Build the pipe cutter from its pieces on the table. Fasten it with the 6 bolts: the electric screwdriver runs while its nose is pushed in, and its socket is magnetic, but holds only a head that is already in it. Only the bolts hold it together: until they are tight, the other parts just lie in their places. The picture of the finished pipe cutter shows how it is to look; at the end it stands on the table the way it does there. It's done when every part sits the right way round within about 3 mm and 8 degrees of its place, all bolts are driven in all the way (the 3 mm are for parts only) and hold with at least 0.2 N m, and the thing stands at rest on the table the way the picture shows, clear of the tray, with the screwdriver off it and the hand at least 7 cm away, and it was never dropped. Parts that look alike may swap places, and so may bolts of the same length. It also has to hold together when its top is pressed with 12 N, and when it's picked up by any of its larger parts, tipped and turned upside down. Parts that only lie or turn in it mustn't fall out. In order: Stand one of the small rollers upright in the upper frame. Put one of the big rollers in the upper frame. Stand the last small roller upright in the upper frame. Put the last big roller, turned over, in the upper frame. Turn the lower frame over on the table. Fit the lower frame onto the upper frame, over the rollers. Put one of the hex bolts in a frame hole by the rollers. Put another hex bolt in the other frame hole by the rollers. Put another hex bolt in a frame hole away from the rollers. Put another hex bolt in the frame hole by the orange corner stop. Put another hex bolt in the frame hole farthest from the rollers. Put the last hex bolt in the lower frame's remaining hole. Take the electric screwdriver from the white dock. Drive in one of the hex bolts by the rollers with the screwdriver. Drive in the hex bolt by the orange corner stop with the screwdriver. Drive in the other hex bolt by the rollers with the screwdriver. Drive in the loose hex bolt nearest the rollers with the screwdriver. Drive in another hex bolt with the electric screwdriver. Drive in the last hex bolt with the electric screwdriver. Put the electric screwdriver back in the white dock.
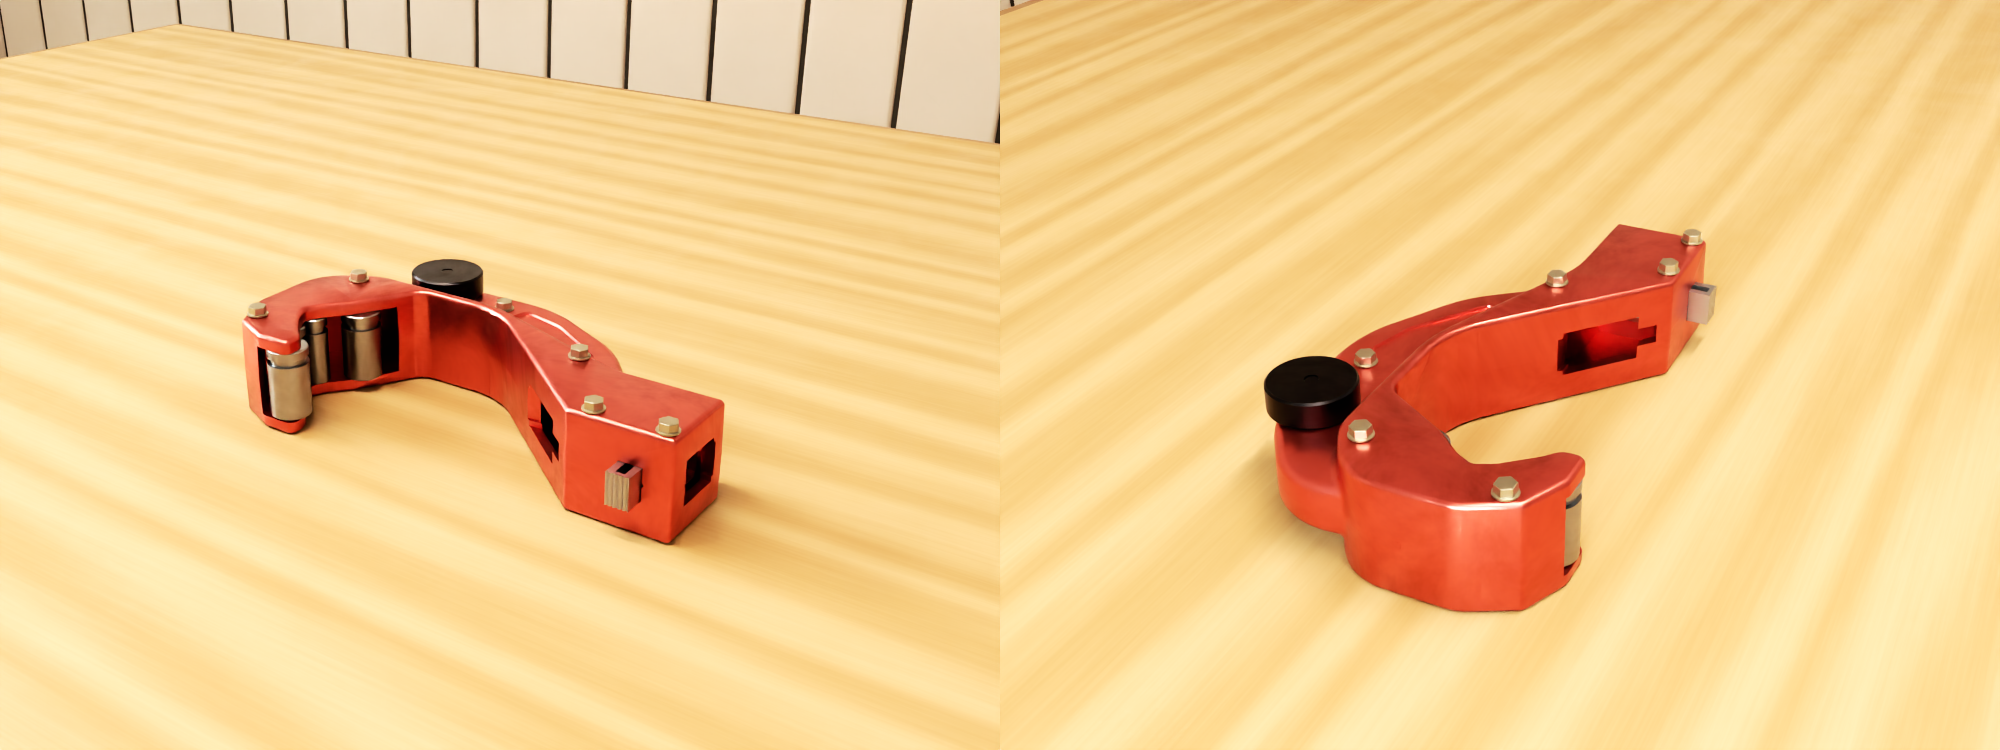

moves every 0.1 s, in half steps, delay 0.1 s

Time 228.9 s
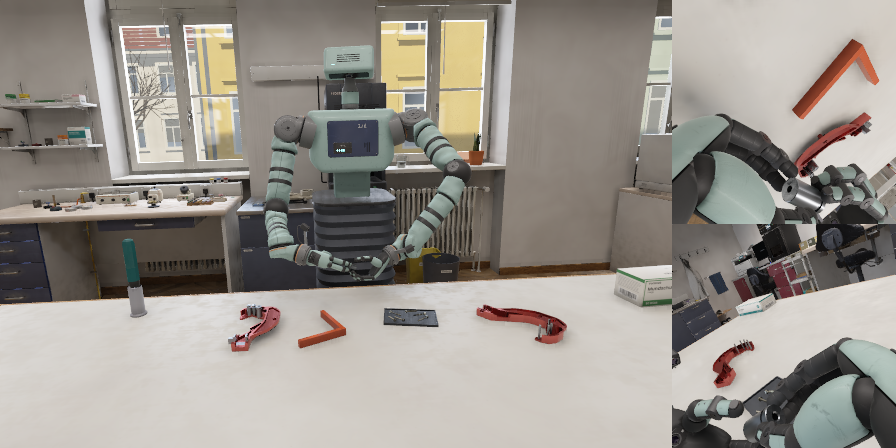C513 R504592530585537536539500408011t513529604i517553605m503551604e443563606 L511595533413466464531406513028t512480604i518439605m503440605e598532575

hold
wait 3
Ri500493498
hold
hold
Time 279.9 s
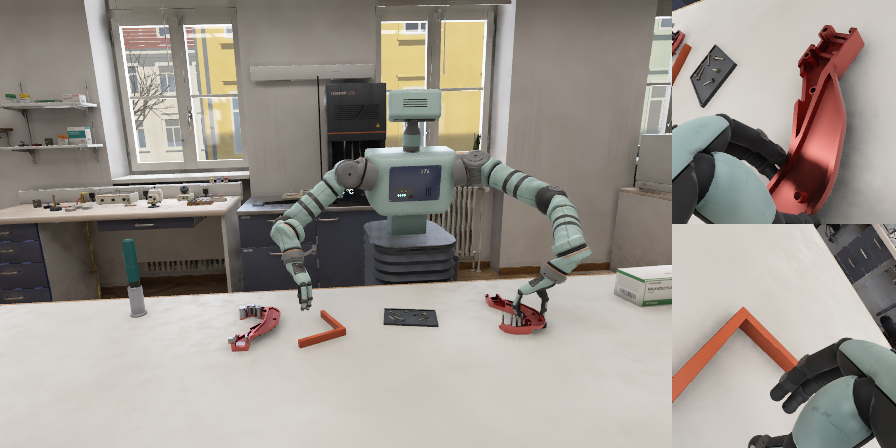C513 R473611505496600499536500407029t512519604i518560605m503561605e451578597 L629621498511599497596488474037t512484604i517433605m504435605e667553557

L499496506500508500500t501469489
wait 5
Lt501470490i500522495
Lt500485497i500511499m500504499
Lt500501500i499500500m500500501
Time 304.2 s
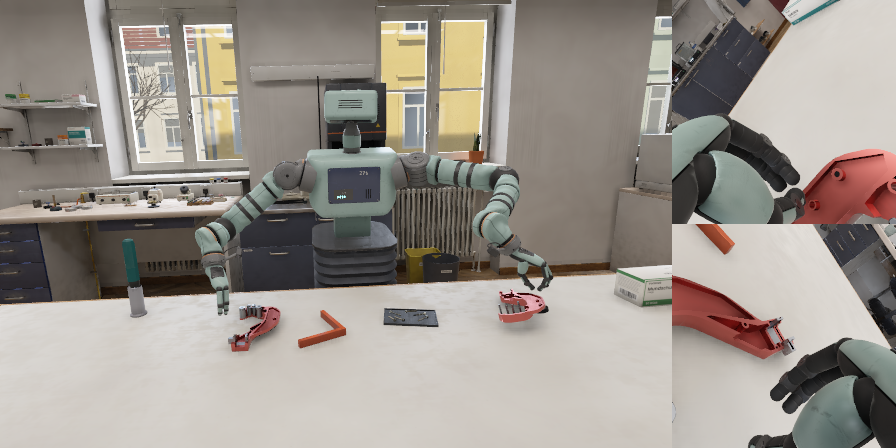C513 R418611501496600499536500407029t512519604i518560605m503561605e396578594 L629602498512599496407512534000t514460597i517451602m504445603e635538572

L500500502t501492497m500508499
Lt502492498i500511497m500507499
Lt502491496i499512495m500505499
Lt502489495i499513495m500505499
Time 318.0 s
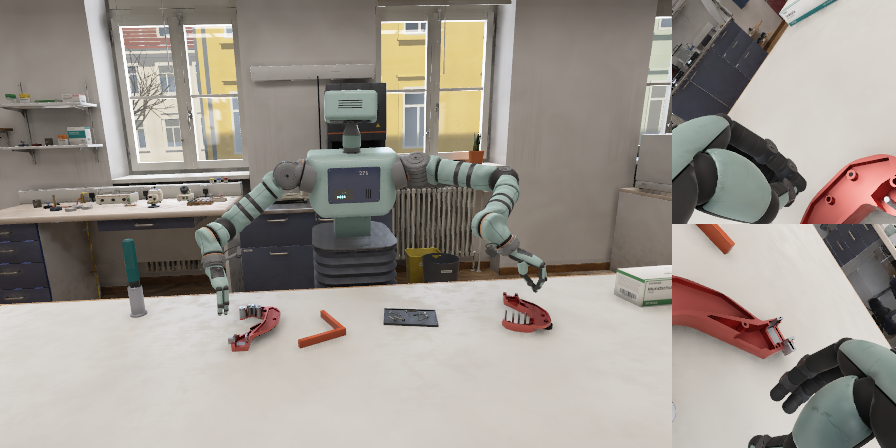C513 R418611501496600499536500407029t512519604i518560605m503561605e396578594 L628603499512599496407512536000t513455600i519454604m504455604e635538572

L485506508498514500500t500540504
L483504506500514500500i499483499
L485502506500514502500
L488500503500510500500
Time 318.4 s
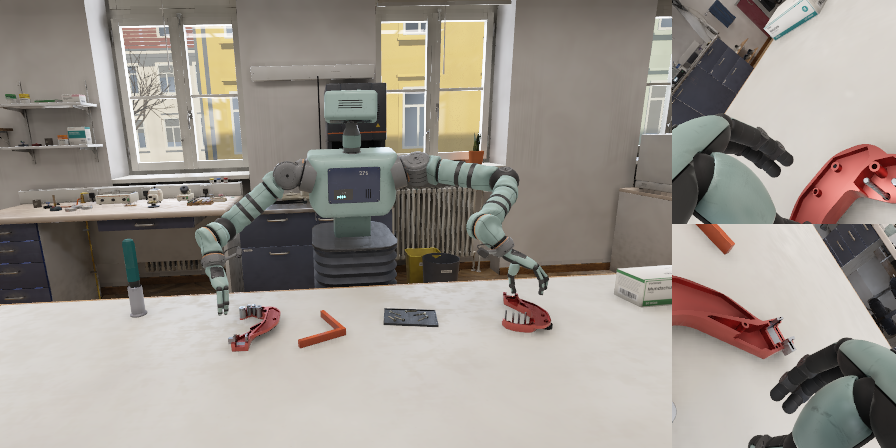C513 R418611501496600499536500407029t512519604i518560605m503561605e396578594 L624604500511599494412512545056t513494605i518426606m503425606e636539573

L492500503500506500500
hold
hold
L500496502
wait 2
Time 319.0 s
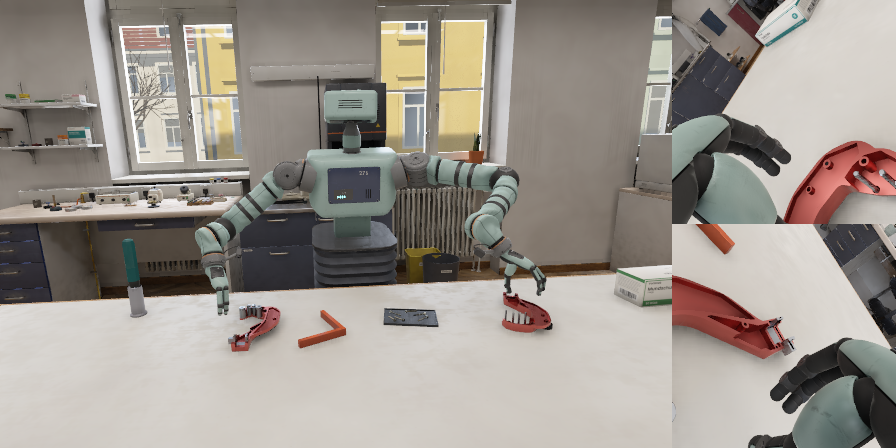C513 R418611501496600499536500407029t512519604i518560605m503561605e396578594 L623605500511599494413512549060t513497604i518425605m503425606e637539574

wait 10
L506502501
L520516500
L534532496e500508502
L546542493
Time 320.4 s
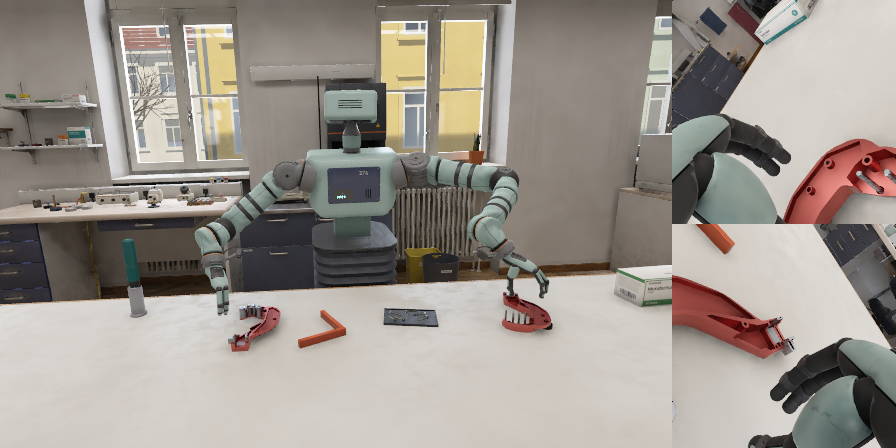C513 R418611501496600499536500407029t512519604i518560605m503561605e396578594 L626608500511599494413512549060t513497604i518425605m503425606e637540574

L544544493498500500500
L528542495
L512532497
L504522498
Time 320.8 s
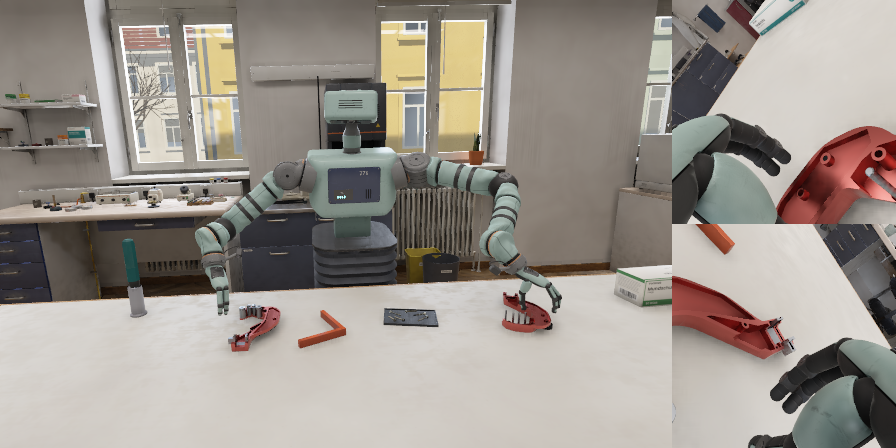C513 R418611501496600499536500407029t512519604i518560605m503561605e396578594 L633618498510599494413512548060t513497604i518425605m503425606e636544574

L502516502
L500508502
L498502502
hold
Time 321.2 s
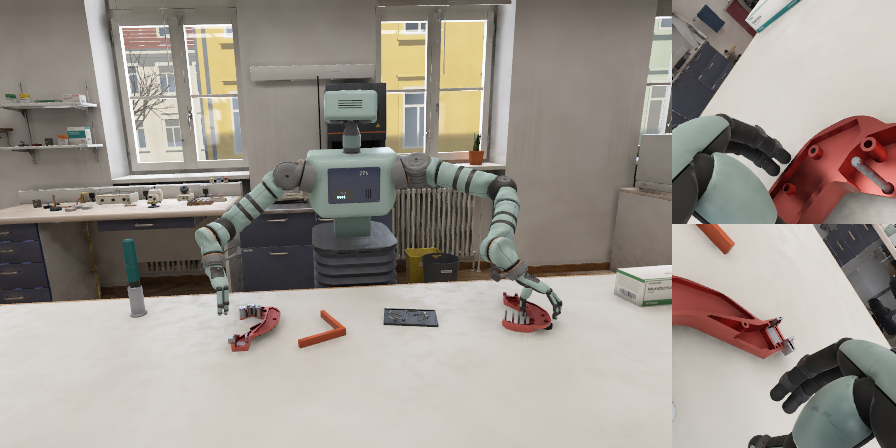C513 R418611501496600499536500407029t512519604i518560605m503561605e396578594 L634621498510599494413512548060t513497604i518425605m503425606e635546574

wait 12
Lt500495500i500505500m500504499
Lt500493500i500504500m500502499
Lt501482499i499511500m500505499
Lt501473496i499517498m500509499
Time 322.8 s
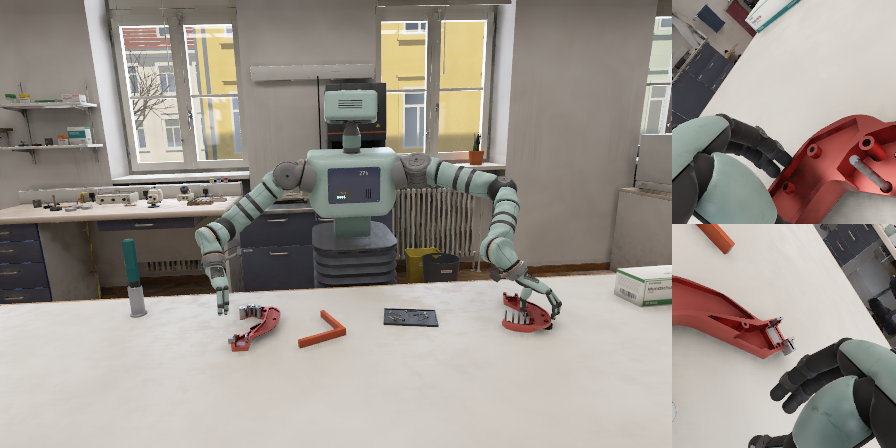C513 R418611501496600499536500407029t512519604i518560605m503561605e396578594 L633621498510599493413512548052t513492604i518428605m503427605e635546574

Lt501478496
Lt501486498i500512499
Lt500490498i500510499m500501500
Lt501480495i500516497m500504499
Lt501476493i500519497m500506499
Lt501475492i500520496m500507499
Lt502471490i500524494m500511498
Lt502470490i500525494
hold
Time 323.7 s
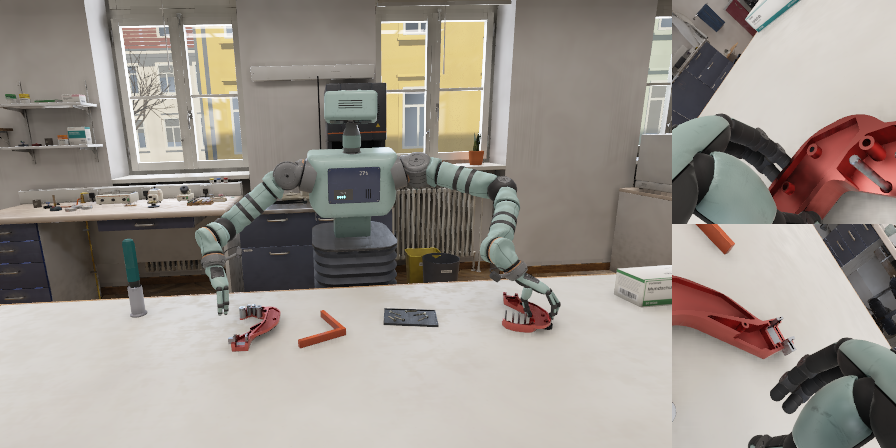C513 R418611501496600499536500407029t512519604i518560605m503561605e396578594 L633621498510599494413512548037t514483604i518432605m503434605e635546574

hold
hold
hold
hold
hold
hold
Lt501470489m501510498
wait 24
Lm500511497
hold
hold
hold
hold
hold
hold
hold
hold
hold
hold
hold
hold
hold
hold
hold
L500494502
L500490502
L500486502
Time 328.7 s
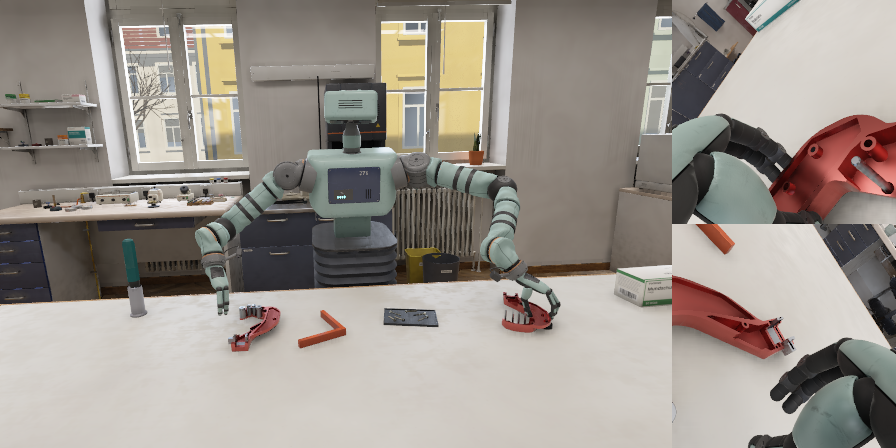C513 R418611501496600499536500407029t512519604i518560605m503561605e396578594 L633621498510599494413512548037t514483604i518433605m504434605e635546574

L500482502
L500482504
L500482504i498523495
Lt502469489i498522495
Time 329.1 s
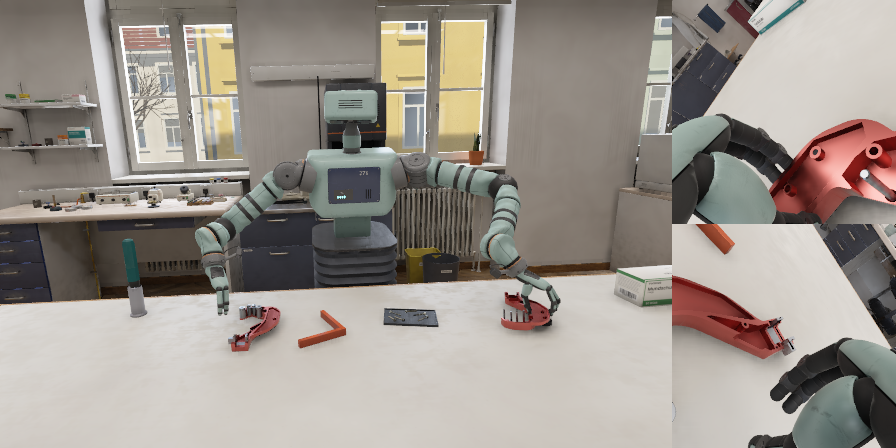C513 R418611501496600499536500407029t512519604i518560605m503561605e396578594 L633618498510599493413512548036t513483604i519434605m504435604e636545574

L500492502
hold
Li500521495
hold
hold
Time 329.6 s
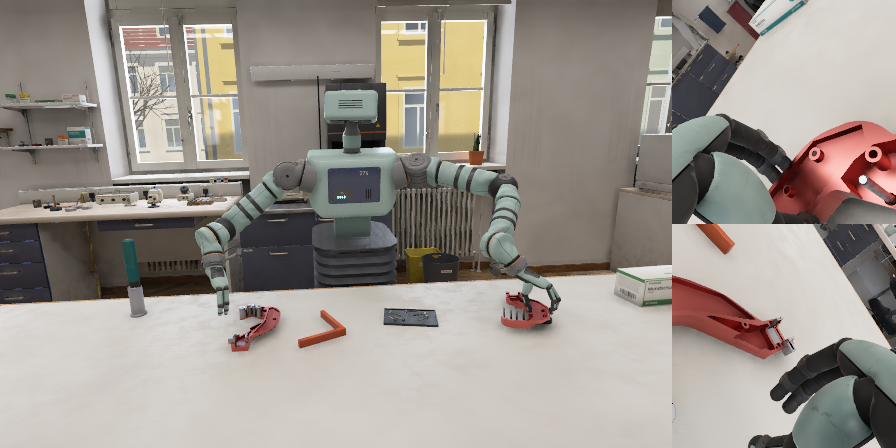C513 R418611501496600499536500407029t512519604i518560605m503561605e396578594 L634618498511599493413513548036t512483604i517435605m504435604e636544574

hold
Lt504469489
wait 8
Lt504469489
hold
hold
Lt504469489
hold
hold
Lm500509498
hold
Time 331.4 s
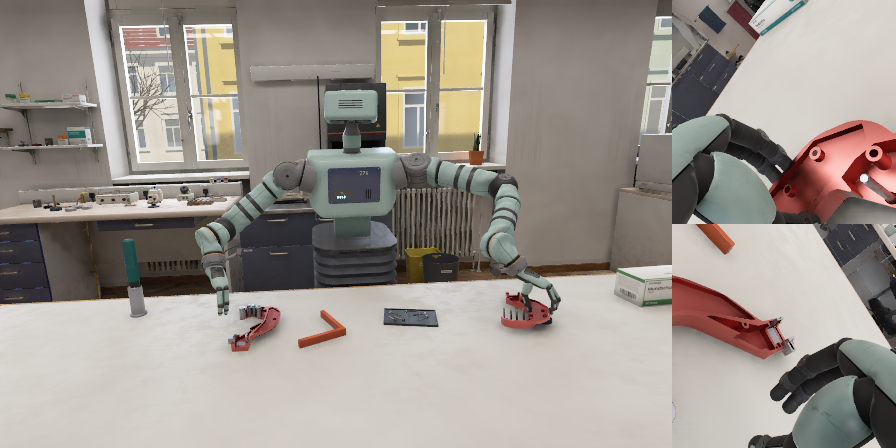C513 R418611501496600499536500407029t512519604i518560605m503561605e396578594 L634618498511599493413513548036t513483604i518435605m503435605e636544574

hold
hold
hold
hold
hold
Lt504469489
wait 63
L500496502502500502500
L500498502502500504500
L502500502503500508500
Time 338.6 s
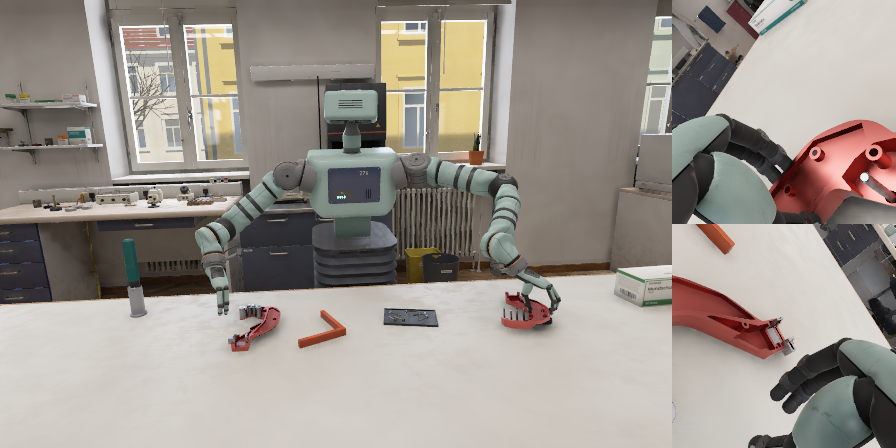C513 R418611501496600499536500407029t512519604i518560605m503561605e396578594 L634618498510599494413512549036t514483604i518435605m503436605e636544574

L502500500505500510500
L502500500507500507500
L500502500507500507500
L500502500505500508500
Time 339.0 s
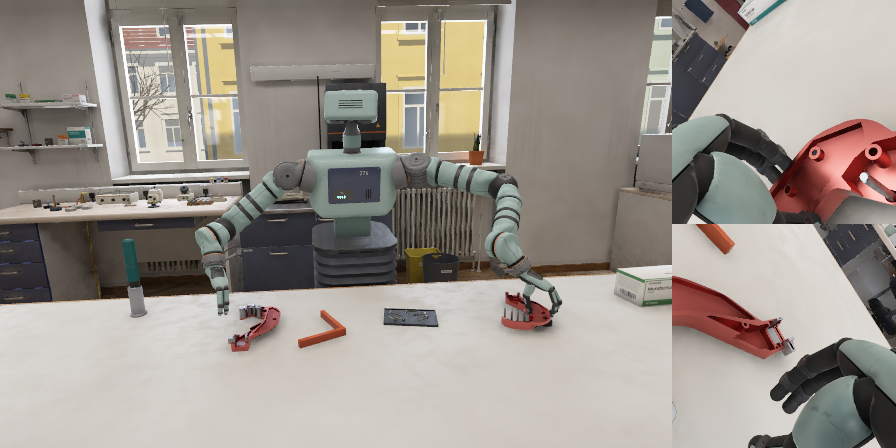C513 R418611501496600499536500407029t512519604i518560605m503561605e396578594 L634619498505600498413506549036t514483604i518435605m503436605e636544574

L502498500503500506500
L500496500502500504500
L500496502
hold
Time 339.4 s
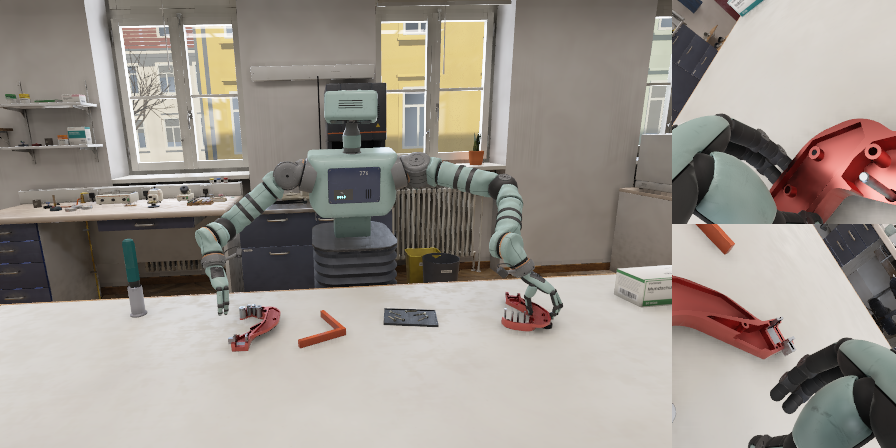C513 R418611501496600499536500407029t512519604i518560605m503561605e396578594 L634620497501600501413500549036t514483604i518435605m503436605e636545573

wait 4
L498496502t502477493i499515497m500506498
Lt500493499i500504500m500502500
Lt500501500i500499500m500499500
Lt500501500i500499500m500499500
Lt500501500i500498500m500498500
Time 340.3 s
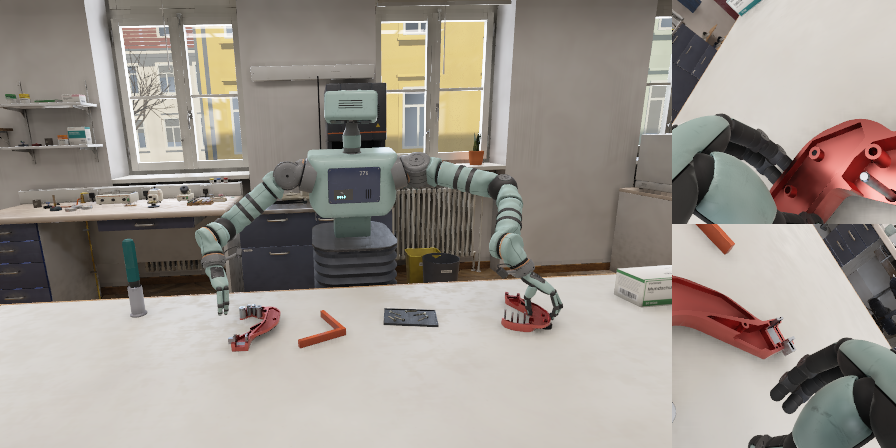C513 R418611501496600499536500407029t512519604i518560605m503561605e396578594 L634620497501600501413500549038t514485605i517433605m503435605e635545573

Lt500502500i500498500m500498500
Lt500508500i500494500m500494500
Lt499513500i500489500m500489501
Lt499510500i500492500m500491500
Li500497500m500496500
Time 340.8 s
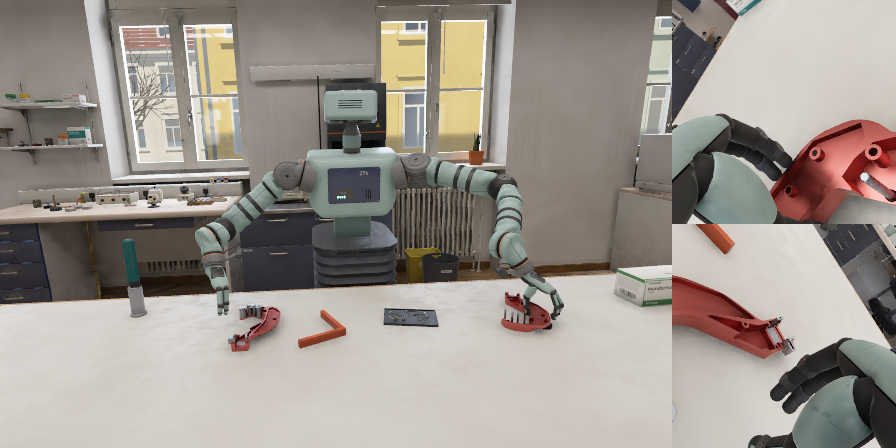C513 R418611501496600499536500407029t512519604i518560605m503561605e396578594 L634620497501600501413500549052t514492605i517426606m503428605e635545573

Li500502500
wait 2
L500496500
L502496500
hold
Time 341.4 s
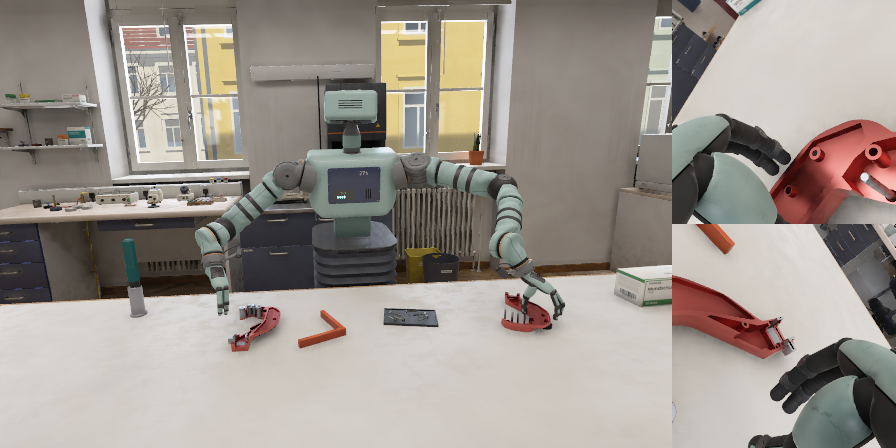C513 R418611501496600499536500407029t512519604i518560605m503561605e396578594 L634620497501600501413500549061t513498605i517424606m503424605e635545573

L500494502
L498492502
L496484502t500499500
L492466503
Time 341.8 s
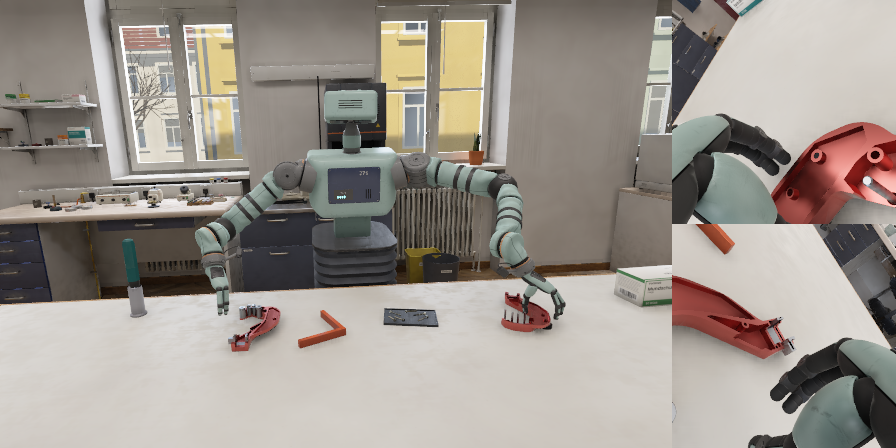C513 R418611501496600499536500407029t512519604i518560605m503561605e396578594 L634620497501600501413500549061t513498605i517424606m503424605e635545573

L486446501
L474436503e504466496
L464436504
L466450504
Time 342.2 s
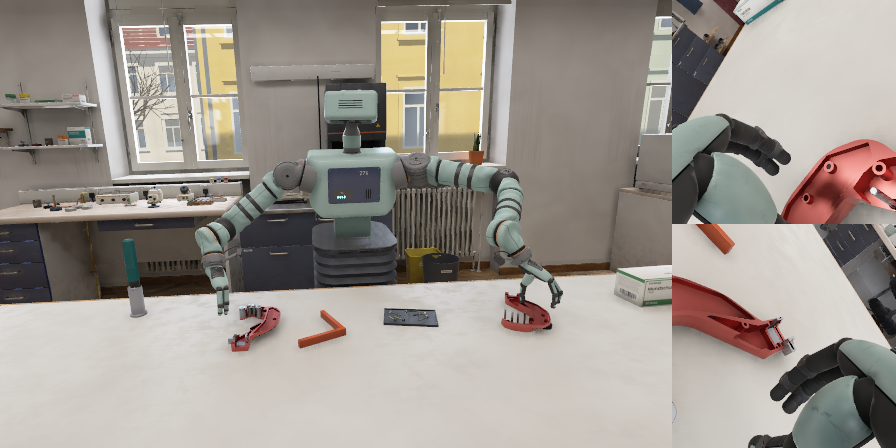C513 R418611501496600499536500407029t512519604i518560605m503561605e396578594 L631610497501600500413500549060t513497605i517425606m503424605e637539574

L476466505
L488482503
hold
hold
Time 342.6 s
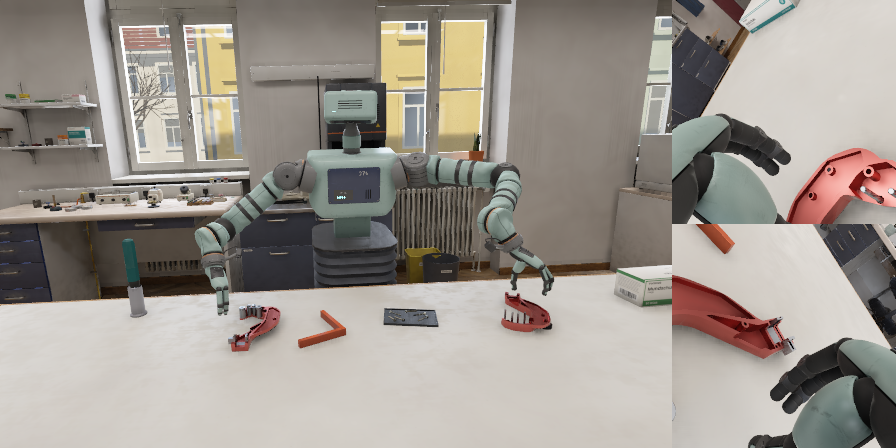C513 R418611501496600499536500407029t512519604i518560605m503561605e396578594 L625602498501600501413500549060t513497605i517425606m503424605e637536573

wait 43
L500496502
L500480504
L500460504
L500444502
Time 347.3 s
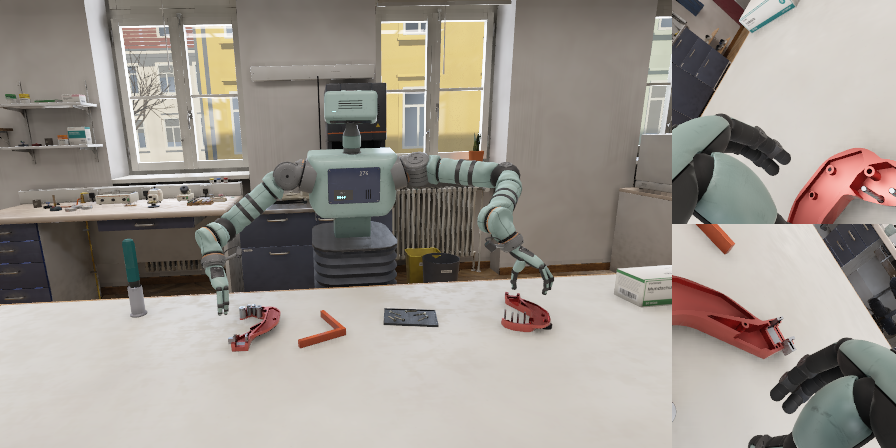C513 R418611501496600499536500407029t512519604i518560605m503561605e396578594 L625601498501600501413500549060t513497605i517425606m503424605e637535574

L500436502
L500446504
L498460504
L498478502
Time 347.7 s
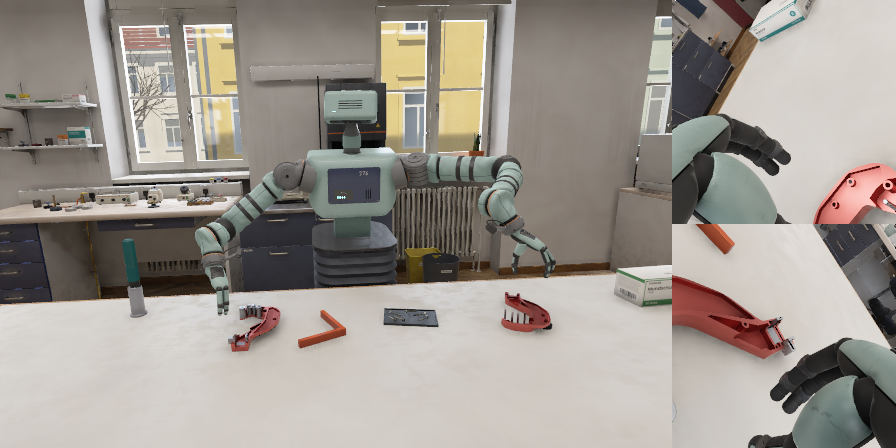C513 R418611501496600499536500407029t512519604i518560605m503561605e396578594 L625589498501600501413500549060t513497605i517425606m503424605e638529575

hold
hold
hold
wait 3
B500501500
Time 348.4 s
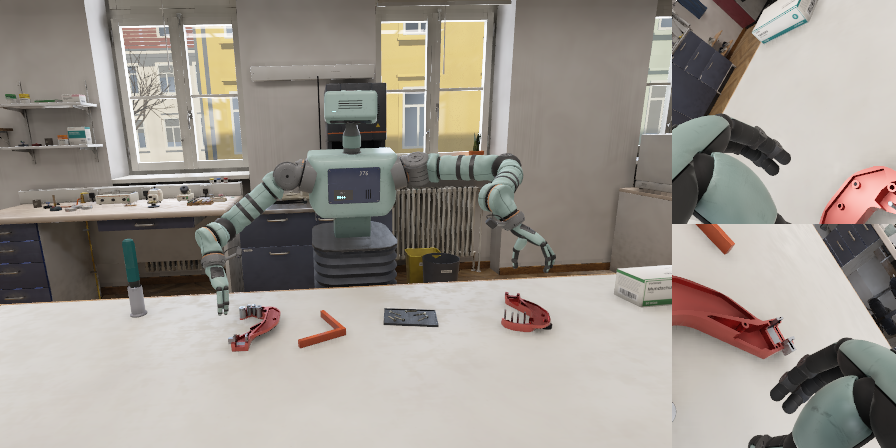C513 R418611501496600499536500407029t512519604i518560605m503561605e396578594 L625587498501600501413500549060t513497605i517425606m503424605e638528575

B500506500
B500516500
B500526500
B500535500
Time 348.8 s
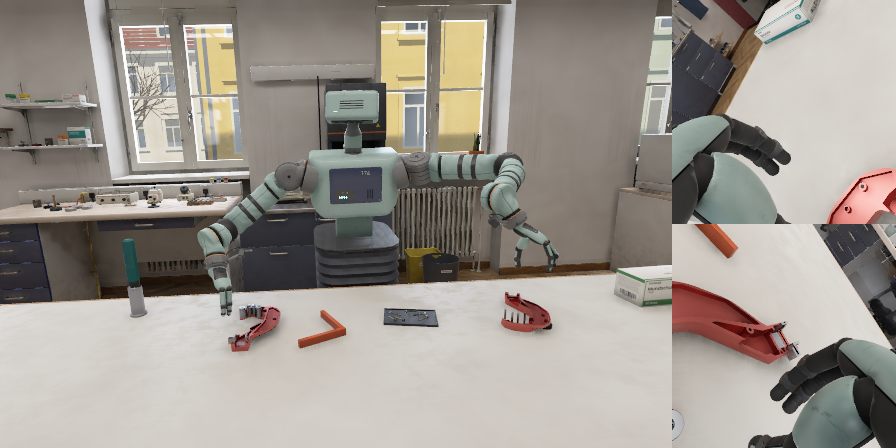C513 R422612502497600499536500407029t512519604i518560605m503561605e400578594 L629586498501600501413501549060t513497605i517425606m503424605e642528576

B500544500
B500551500
B500557500
B500562501
